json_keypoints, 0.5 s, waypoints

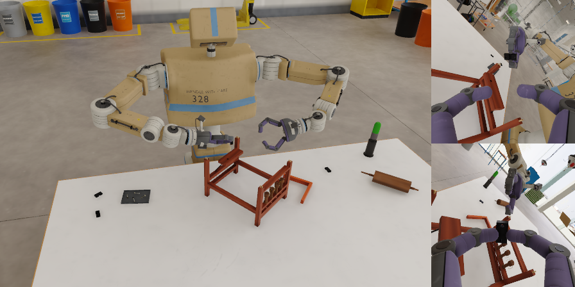R 393 8 277, -1 98 -22, 74 15 65, 9, tips 0 -14 130, 0 12 130. L 389 122 271, 1 -98 -20, -67 -15 73, 32, tips 0 26 130, 0 -22 129. Base. Camera 1446 -284 1006, -81 17 -56, 21 98 1
{"right": {"points": [393.3, -108.8, 303.0, 381.8, 6.1, 267.4, 403.6, 10.5, 286.5], "thumb": [0.0, -14.3, 130.1], "index": [0.0, 11.6, 129.9]}, "left": {"points": [387.7, 239.9, 294.7, 371.4, 118.4, 289.4, 405.7, 126.3, 251.9], "thumb": [0.0, 26.2, 130.1], "index": [0.0, -21.9, 129.5]}, "base": [0.0, 0.0, 0.000]}

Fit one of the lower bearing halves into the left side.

{"right": {"points": [390.3, -53.3, 271.9, 383.8, 66.7, 264.2, 398.0, 66.7, 278.2], "thumb": [0.0, -4.7, 124.0], "index": [0.0, -2.5, 120.3]}, "left": {"points": [390.3, 209.7, 268.9, 370.5, 89.7, 290.7, 411.8, 89.7, 249.1], "thumb": [0.0, 27.4, 130.1], "index": [0.0, -27.5, 130.4]}}
